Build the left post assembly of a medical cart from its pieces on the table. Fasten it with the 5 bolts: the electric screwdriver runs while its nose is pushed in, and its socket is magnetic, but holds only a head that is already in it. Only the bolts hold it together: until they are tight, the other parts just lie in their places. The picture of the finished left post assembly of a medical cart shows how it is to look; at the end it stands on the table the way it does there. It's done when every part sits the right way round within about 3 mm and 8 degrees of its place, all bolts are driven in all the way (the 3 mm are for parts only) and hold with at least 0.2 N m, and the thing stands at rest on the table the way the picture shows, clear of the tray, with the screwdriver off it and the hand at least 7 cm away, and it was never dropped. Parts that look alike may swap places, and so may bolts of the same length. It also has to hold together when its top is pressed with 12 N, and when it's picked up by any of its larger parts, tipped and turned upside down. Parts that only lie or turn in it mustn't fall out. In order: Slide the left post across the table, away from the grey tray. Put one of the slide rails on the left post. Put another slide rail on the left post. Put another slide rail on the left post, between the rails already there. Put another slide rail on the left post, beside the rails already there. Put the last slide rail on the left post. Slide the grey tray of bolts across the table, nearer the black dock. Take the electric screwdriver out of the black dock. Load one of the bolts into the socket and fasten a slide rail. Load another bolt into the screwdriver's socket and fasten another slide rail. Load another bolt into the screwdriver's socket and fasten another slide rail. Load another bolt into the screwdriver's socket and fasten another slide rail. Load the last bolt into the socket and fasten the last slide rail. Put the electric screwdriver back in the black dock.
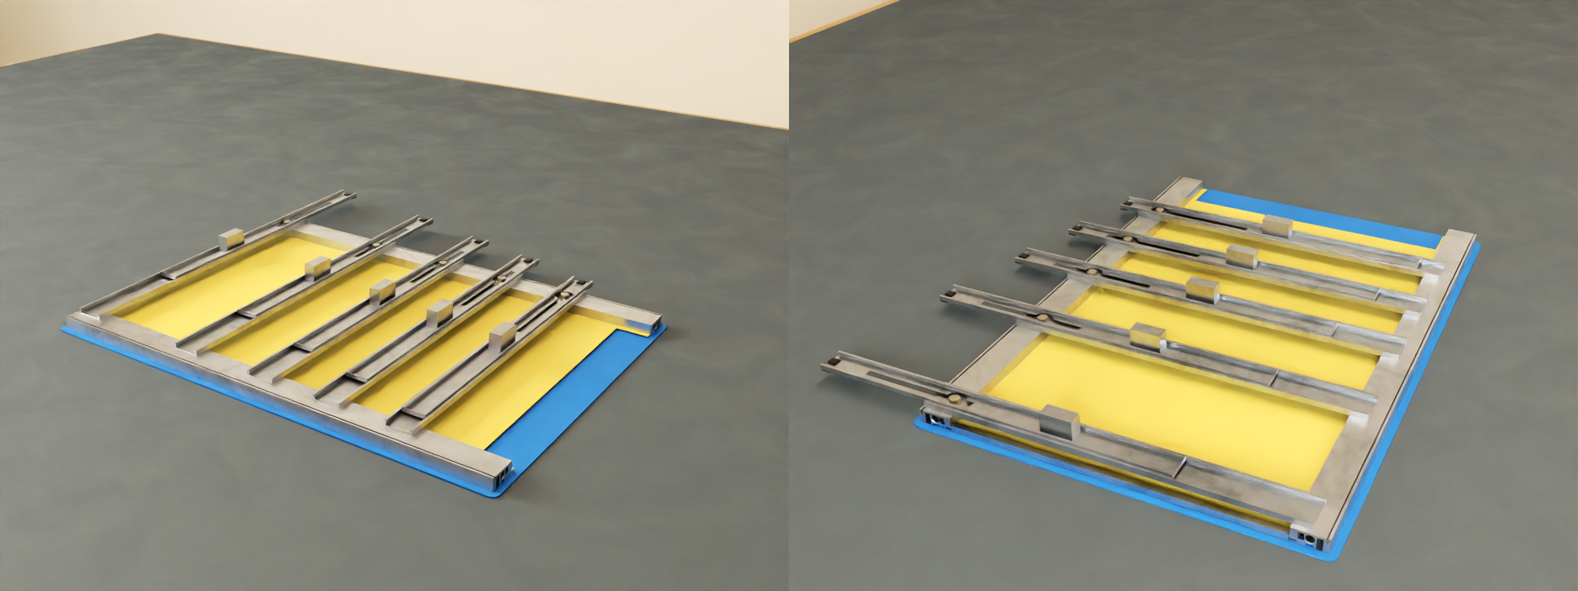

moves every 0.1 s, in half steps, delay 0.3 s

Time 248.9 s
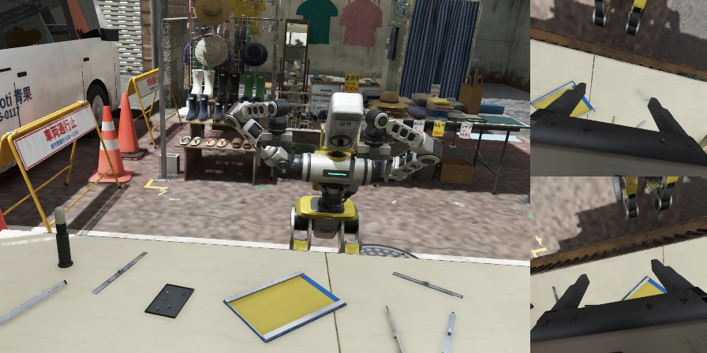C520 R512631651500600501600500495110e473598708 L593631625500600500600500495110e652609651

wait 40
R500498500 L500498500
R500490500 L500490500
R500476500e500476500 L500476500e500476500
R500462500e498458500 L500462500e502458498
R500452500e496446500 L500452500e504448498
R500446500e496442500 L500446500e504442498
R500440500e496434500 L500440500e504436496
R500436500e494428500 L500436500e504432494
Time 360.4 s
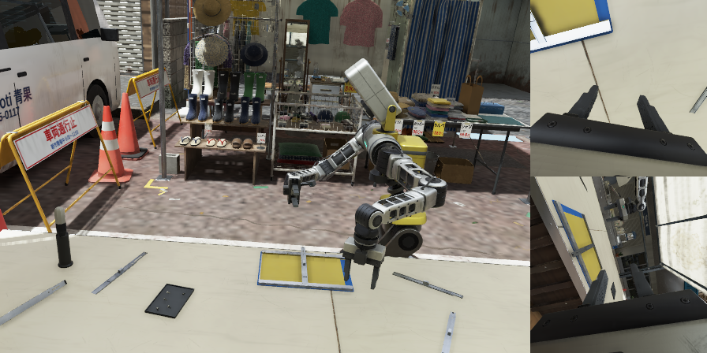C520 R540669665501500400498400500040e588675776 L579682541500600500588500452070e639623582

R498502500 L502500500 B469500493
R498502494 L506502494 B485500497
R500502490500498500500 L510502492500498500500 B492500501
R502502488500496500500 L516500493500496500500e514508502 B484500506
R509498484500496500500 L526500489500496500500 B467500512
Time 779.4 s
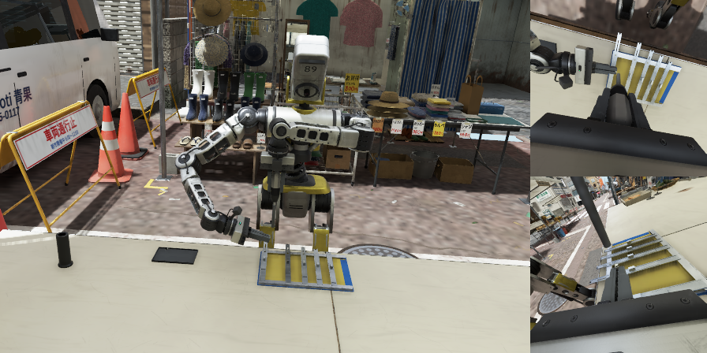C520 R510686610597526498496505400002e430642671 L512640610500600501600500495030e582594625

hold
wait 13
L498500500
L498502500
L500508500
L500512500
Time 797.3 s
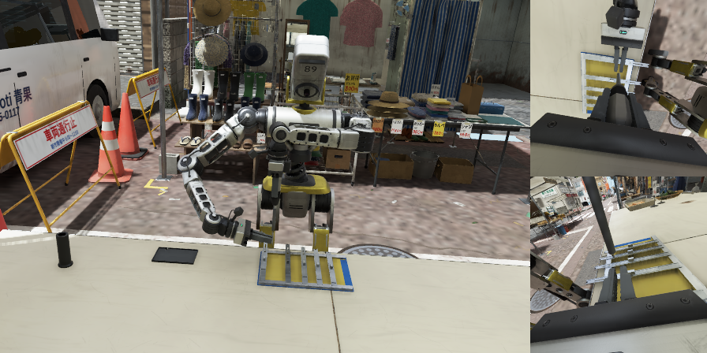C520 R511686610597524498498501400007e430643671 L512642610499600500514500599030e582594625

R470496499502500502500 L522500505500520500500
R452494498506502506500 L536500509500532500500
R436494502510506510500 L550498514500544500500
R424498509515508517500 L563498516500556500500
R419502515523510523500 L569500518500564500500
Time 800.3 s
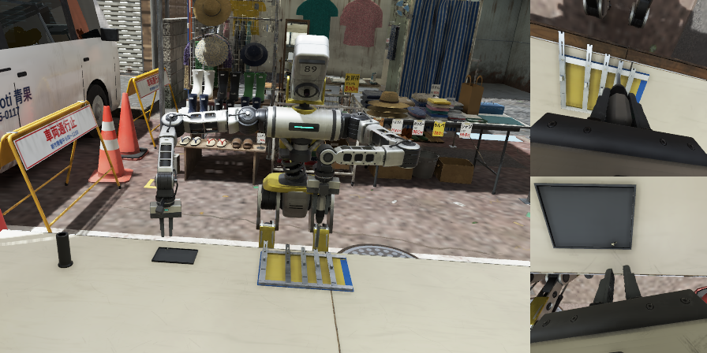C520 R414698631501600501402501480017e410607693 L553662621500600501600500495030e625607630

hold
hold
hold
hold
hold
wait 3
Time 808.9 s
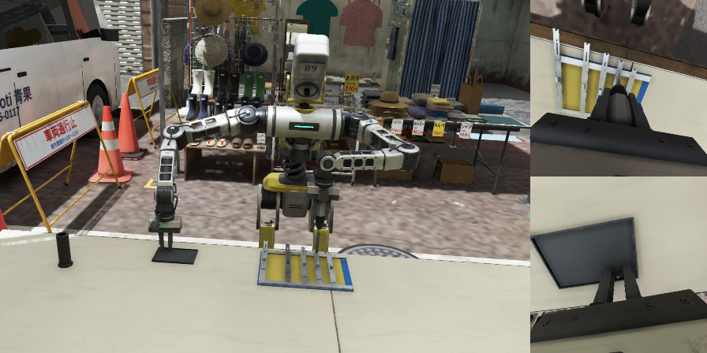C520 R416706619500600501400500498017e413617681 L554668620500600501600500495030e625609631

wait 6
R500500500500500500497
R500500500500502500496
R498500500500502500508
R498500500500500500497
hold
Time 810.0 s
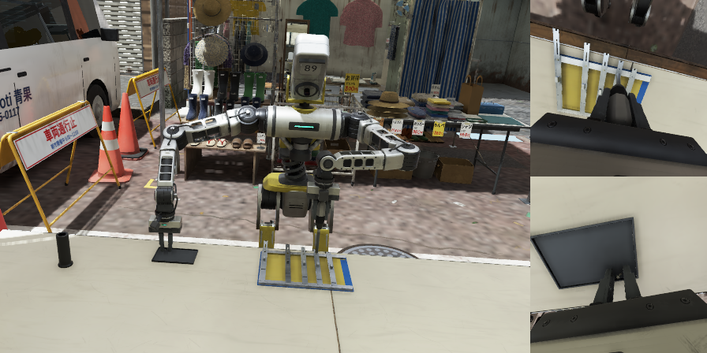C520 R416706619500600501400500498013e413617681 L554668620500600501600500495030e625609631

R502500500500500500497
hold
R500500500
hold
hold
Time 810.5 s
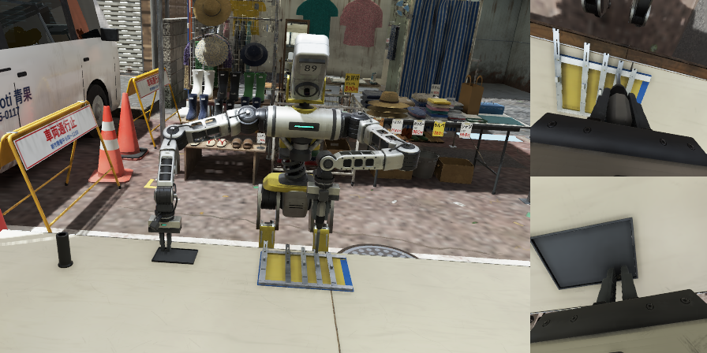C520 R415706619500600501400500499010e413617681 L554668620500600501600500495030e625609631

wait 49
R502500498
R504500496
R504500492
R504500490
R506500486
R507500484
R507500482
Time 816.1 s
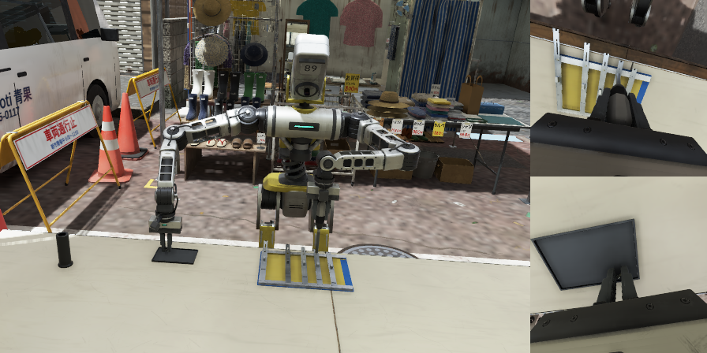C520 R416706618500600501400500499010e414617680 L554668620500600501600500495030e625609631

R507500484
R506500488
R504500492
R502500492500500500508
hold
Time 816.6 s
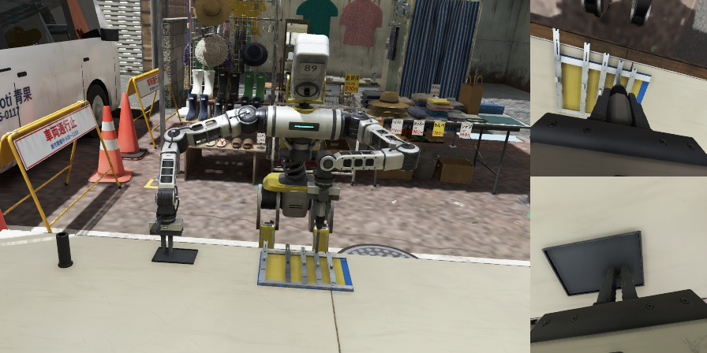C520 R418706613500600501400500499010e415619677 L554668620500600501600500495030e625609631

hold
hold
hold
hold
hold
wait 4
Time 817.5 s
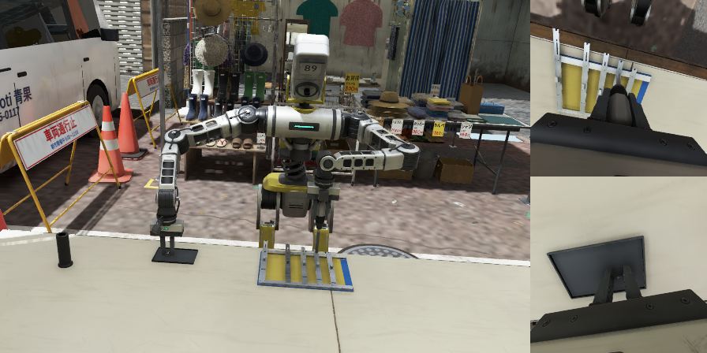C520 R418706612500600501400500499018e416620676 L554668620500600501600500495030e625609631

hold
R500496500
R500492500
R500486500498492500500
R500482500500484500500
R496480498500472500500
R494482496500458500500
R492488498500444500500
R492494498500436500495
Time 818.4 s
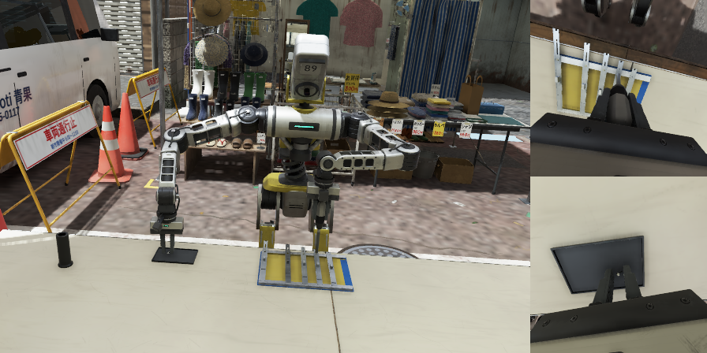C520 R418703612500600501400500490018e415618677 L554668620500600501600500495030e625609631

R492496498500432500500
R492496496500430500500
R492496496500430500500
R492496496500428500500
R490496496500428500500
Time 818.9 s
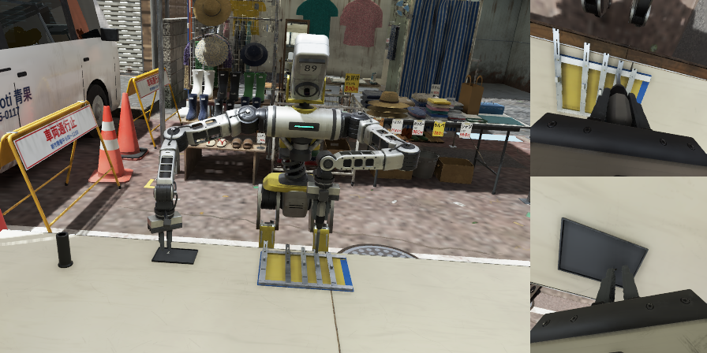C520 R416700611500600501426500433013e415617677 L554668620500600501600500495030e625609631

R490498496500430500500
R492498496500430500500
R492496496500428500500
R490496498500430500500
R490496498500432500500
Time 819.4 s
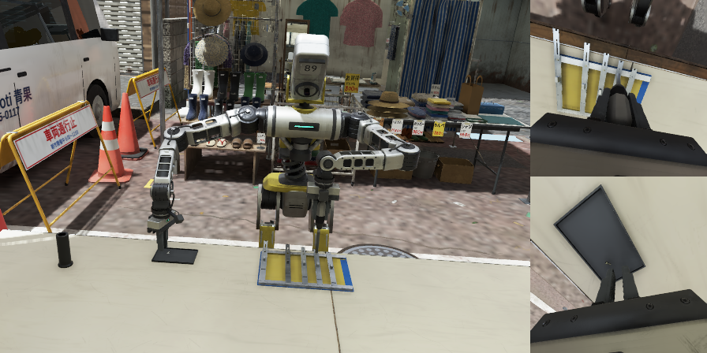C520 R414700610500600500477500403013e415617677 L554668620500600501600500495030e625609631

R492496498500438500500
R494498498500446500500
R494500498500460500500
R496500500500474500500
R498500500
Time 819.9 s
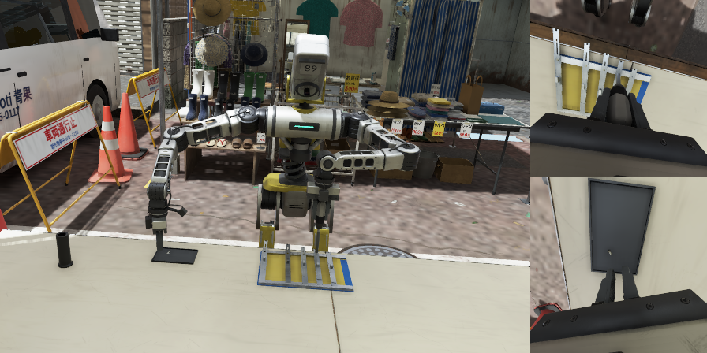C520 R412699609500600500538500407013e415617676 L554668620500600501600500495030e625609631

hold
R500500500502500500500
hold
R500500500500500500500
hold
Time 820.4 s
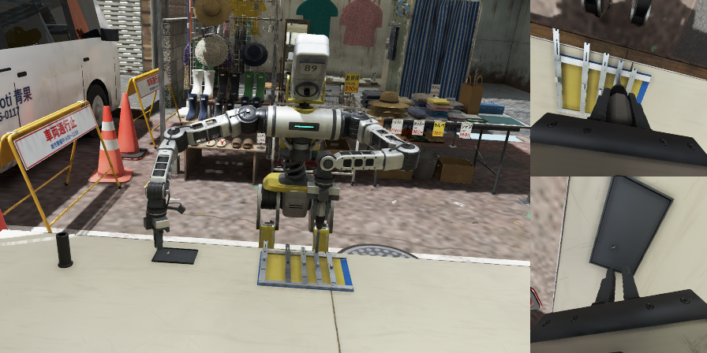C520 R411699609501600500552500415013e415617676 L554668620500600501600500495030e625609631

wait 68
R500500500500500500503
R502502502
R504504504500502500495
R508506508500504500500
R512508508500506500500
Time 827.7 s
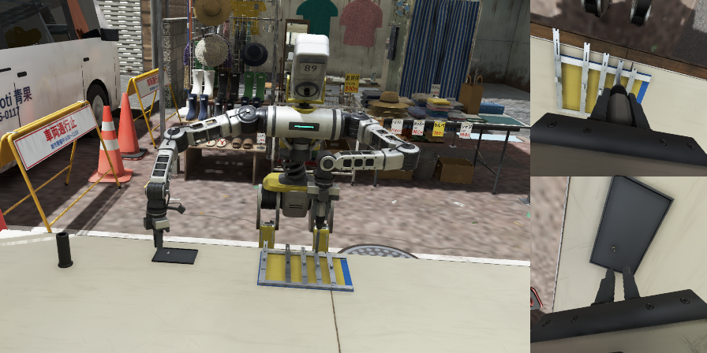C520 R411699609501600501553500415016e415617676 L554668620500600501600500495030e625609631

R516512511500508500500
R518516511500508500500
R516518509500506500500
R512516506500504500500
R508512504
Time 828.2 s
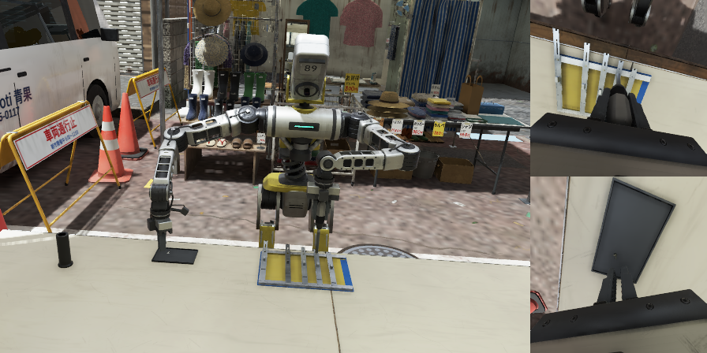C520 R414702612500600501547500412010e415618677 L554668620500600501600500495030e625609631

R504510502
R502508500
R500506500500502500500
R500504500
hold
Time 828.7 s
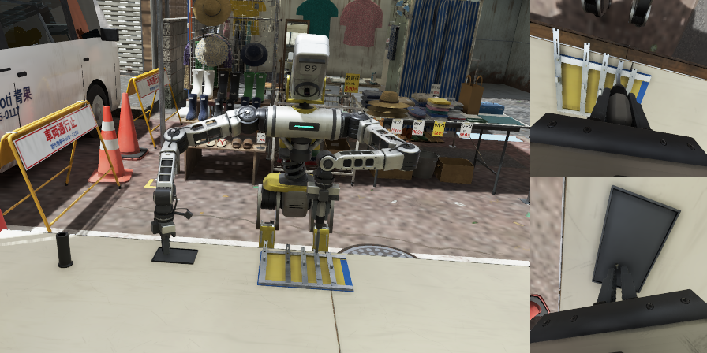C520 R416705613500600501546500411010e415619677 L554668620500600501600500495030e625609631

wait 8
R500502500
R500504500
R500506502
R498506502
R498504500
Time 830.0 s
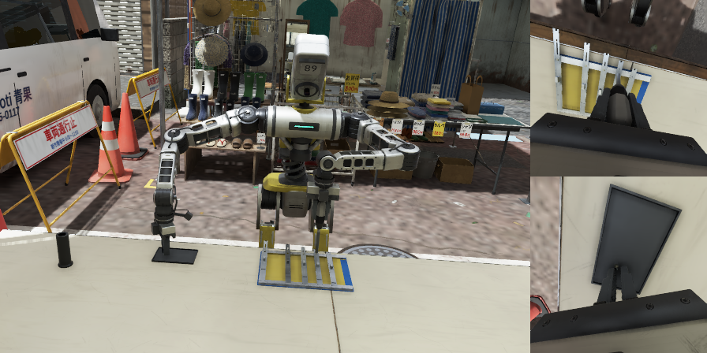C520 R416706613500600501545500411010e415619677 L554668620500600501600500495030e625609631

R498506500
R500508500
R500500500
hold
hold
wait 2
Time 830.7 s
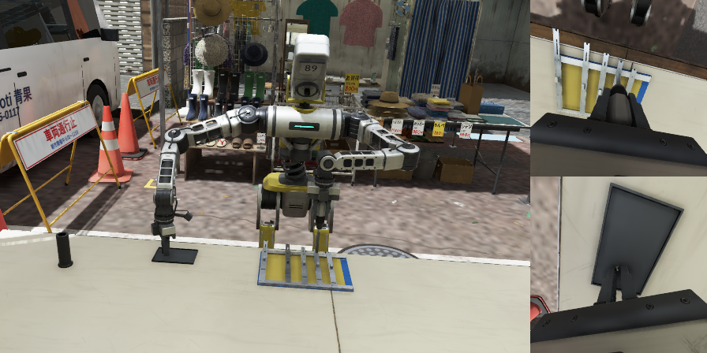C520 R416706613500600501545500411010e415619677 L554668620500600501600500495030e625609631

hold
hold
R498500500500500500490
hold
hold
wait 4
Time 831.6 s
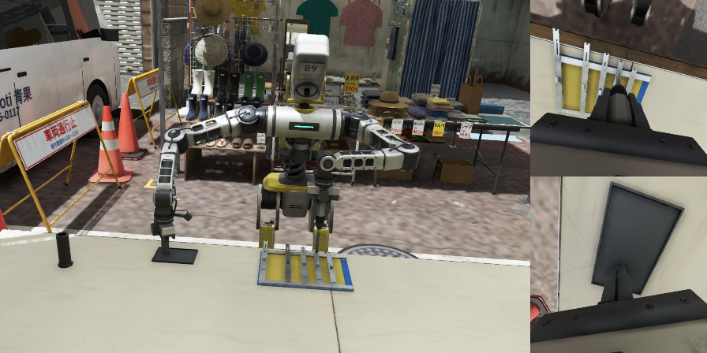C520 R416706613500600501545500411002e416619677 L554668620500600501600500495030e625609631

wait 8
L500500500
L502504500
L500506500
L500504500
L500498500
hold
hold
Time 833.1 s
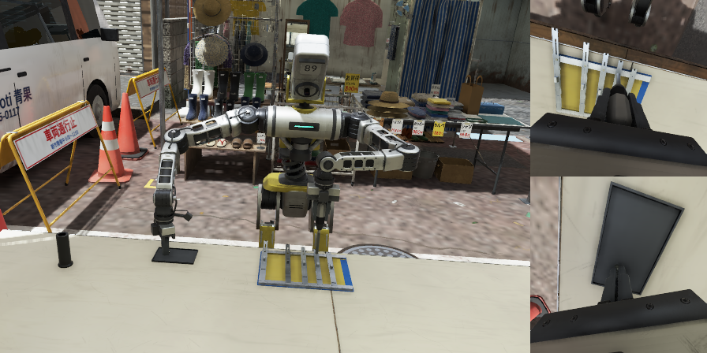C520 R416706613500600501545500411002e416619677 L554669620500600501600500495030e625610631

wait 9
L498498500
L498496502
L498496502
hold
hold
hold
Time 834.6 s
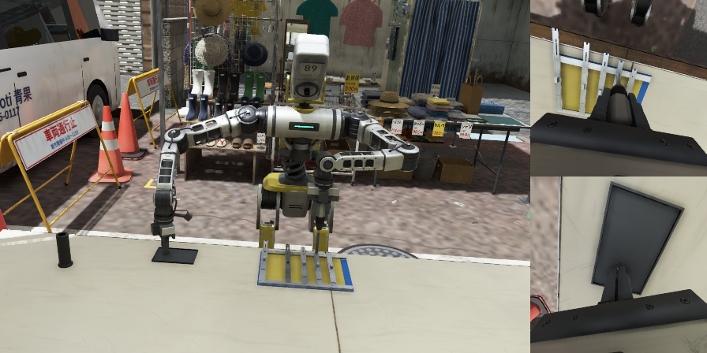C520 R416706613500600501545500411002e416619677 L553668620500600501600500495030e625610631

hold
L500498500
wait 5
L500500500
L500502502
L500504502
L500504500
L500504500
L500504500
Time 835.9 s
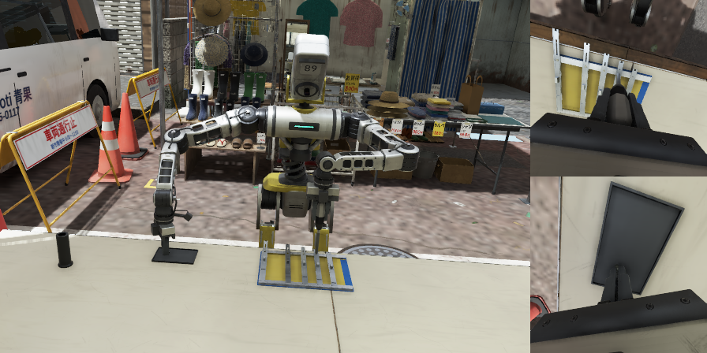C520 R416706613500600501545500411002e416619677 L553669620500600501600500495030e625610631

L500504500
L500504500
L500498500
hold
hold
hold
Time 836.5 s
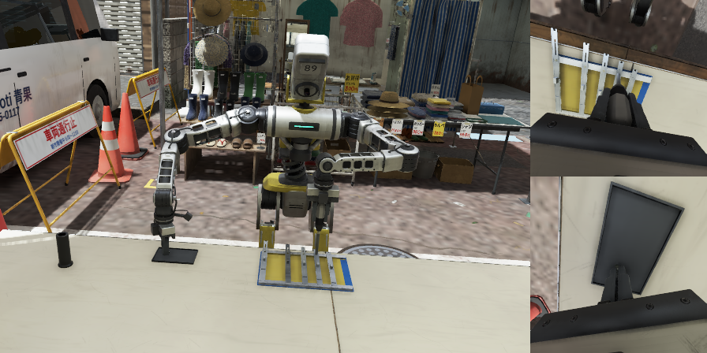C520 R416706613500600501545500411002e416619677 L553670620500600501600500495030e625610631

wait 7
L500500500
L500506500
L500512500
L500514500
hold
hold
L500510500
hold
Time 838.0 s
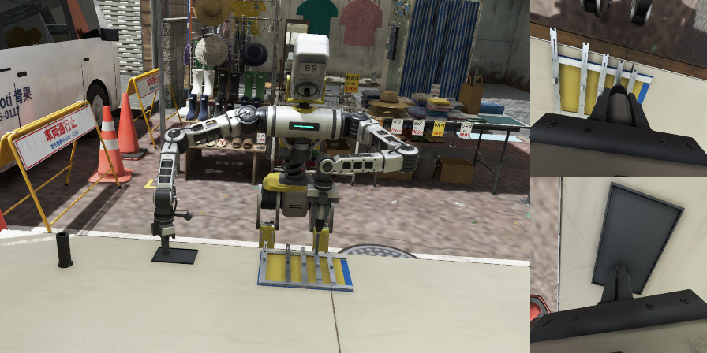C520 R416706613500600501545500411002e416619677 L553671620500600501600500495030e624611631

L500510500
L500510500
L500512500
hold
hold
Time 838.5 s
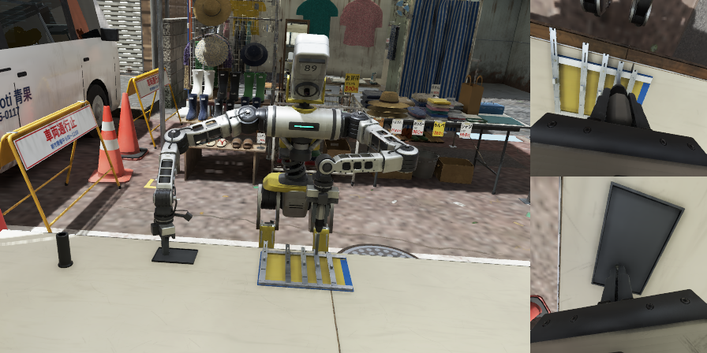C520 R416706613500600501545500411002e416619677 L553671620500600501600500495030e624611631

hold
hold
L500512500
hold
hold
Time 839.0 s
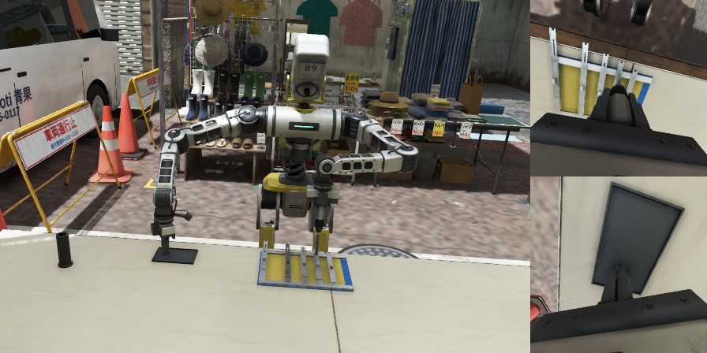C520 R416706613500600501545500411002e416619677 L553671620500600501600500495030e624611631

hold
L502512500
hold
hold
L500512500
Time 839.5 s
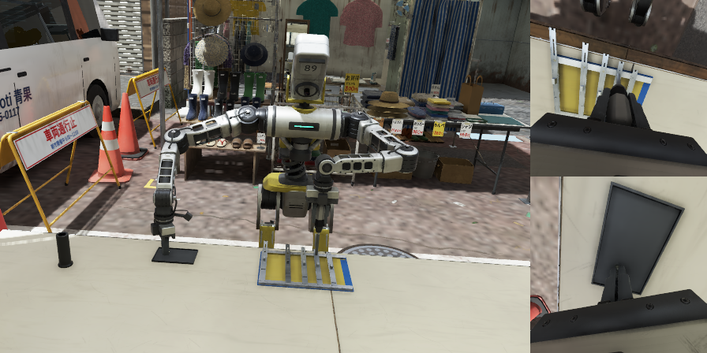C520 R416706613500600501545500411002e416619677 L553671620500600501600500495030e624611631

hold
hold
hold
hold
hold
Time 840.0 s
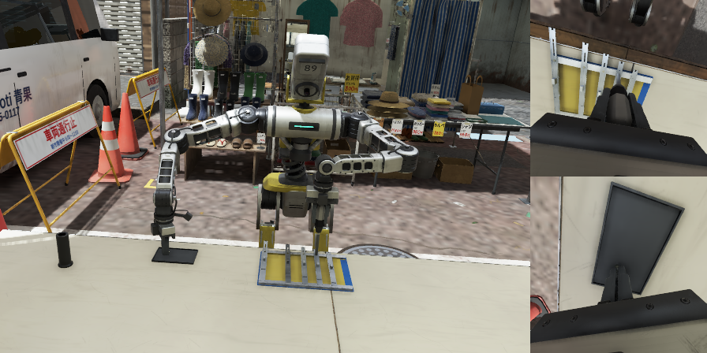C520 R416706613500600501545500411002e416619677 L553671620500600501600500495030e624611631

L500512500
hold
hold
hold
hold
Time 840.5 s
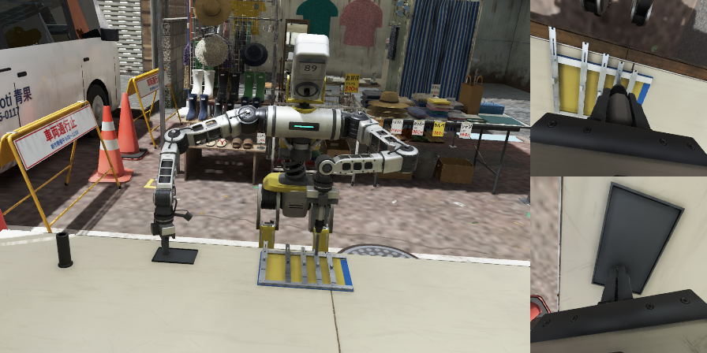C520 R416706613500600501545500411002e416619677 L553672620500600501600500496030e624611631

hold
L500510500
hold
hold
Le504528508
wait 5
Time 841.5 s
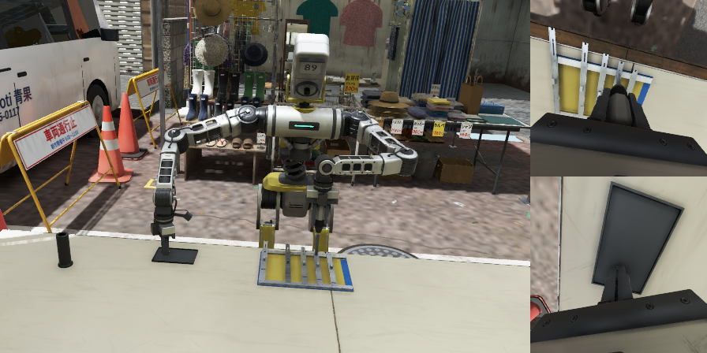C520 R416706613500600501545500411002e416619677 L553672620500600501600500495030e624614632

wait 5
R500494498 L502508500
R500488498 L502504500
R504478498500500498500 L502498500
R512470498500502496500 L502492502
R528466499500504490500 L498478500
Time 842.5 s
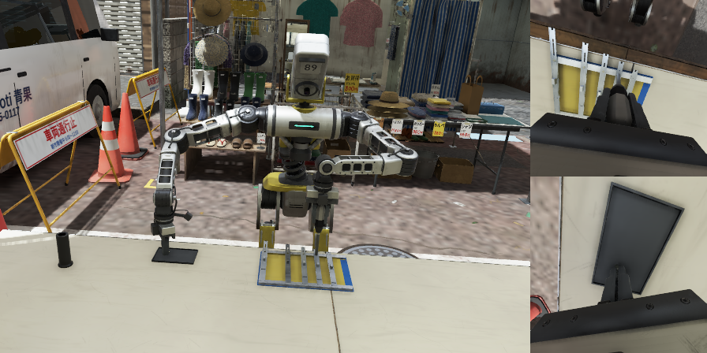C520 R416705613500600500545500411002e415618677 L553671620500600501600500495030e625614632

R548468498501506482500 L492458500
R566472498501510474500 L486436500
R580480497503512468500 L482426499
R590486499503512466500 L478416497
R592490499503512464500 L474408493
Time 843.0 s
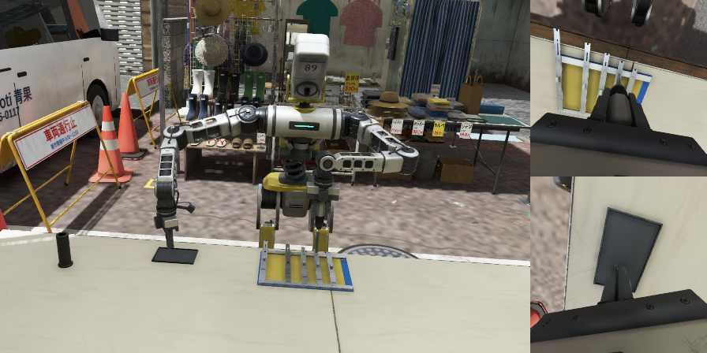C520 R424697612510599500542496409002e414616679 L552665620500600501600500495030e623610630

R590490499503512462500 L466412489
R590488499503512462500 L454426488e453450484
R590488497505512464500e506516494 L441446484e442444488
R588488495507512464500 L429464480
R592490495507510462500 L417482477
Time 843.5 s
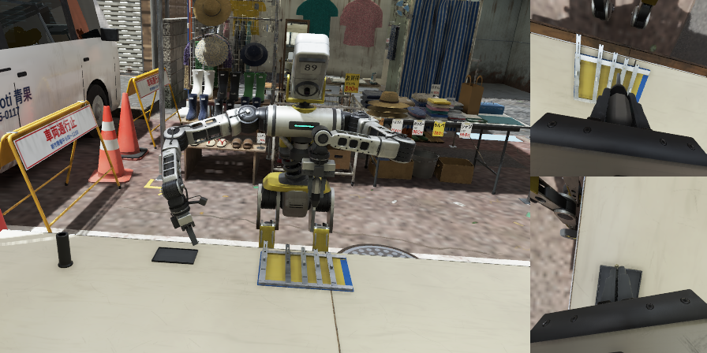C520 R448693612542591500528488405002e415618678 L545642618500600501600500495030e614598626

R592484493507510462500 L405492477
R592484495507510464500 L409502481
R590480495507510464500 L421504483
R590478497509508464500 L442502486
R588480499509508464500 L464500491
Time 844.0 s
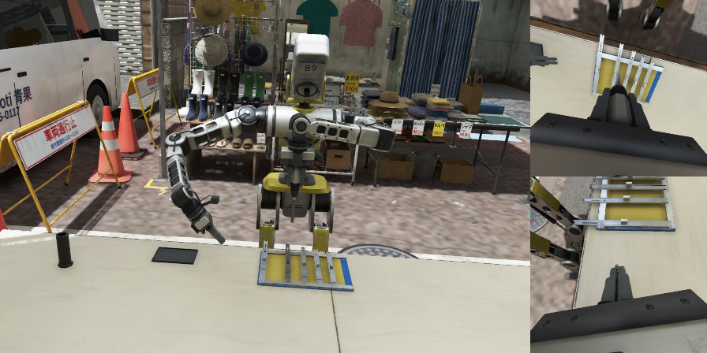C520 R473690610570571500513487402002e418625675 L523635613500600502600500495030e591591624

R586486501511508462500 L484502493
R582492501511506464500 L494506498
R574498501509504468500 L498512500
R564504498507504472500e530538489 L500514500
R548508498507504478500 L502512500
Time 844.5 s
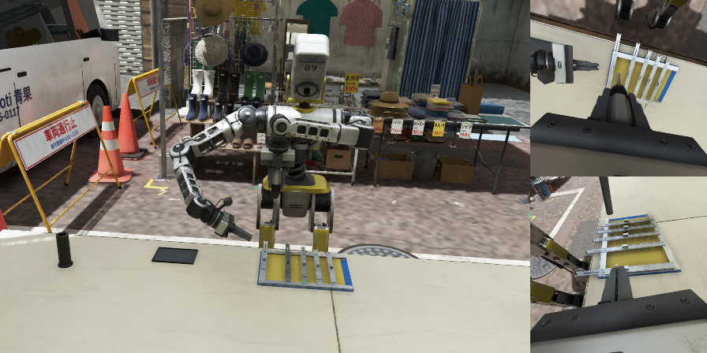C520 R500685610591541499501496400002e425636673 L512636610500600501600500495030e581591625

R530508499504502486500 L502510498
R516506501502502492500 L500506498
L500502500
hold
hold
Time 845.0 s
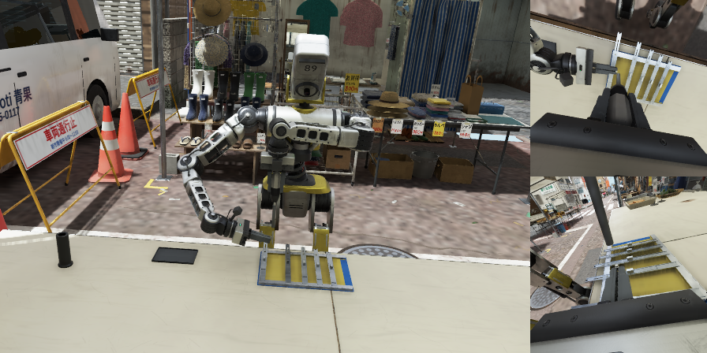C520 R511686610597524499499501400002e431644671 L512640610500600501600500495030e582593625

hold
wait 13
L500502500
L498506500
L498514500
L498518500
